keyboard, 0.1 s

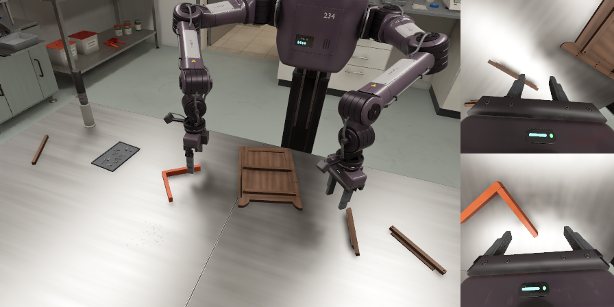R -90 688 874, 0 100 1, 17 -1 99, 110. L 329 642 659, 0 100 0, -36 0 93, 50. Base. Camera 1490, 3 60 80, 100 -4 0

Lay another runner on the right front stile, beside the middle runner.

L> d7 f2 s8 q9
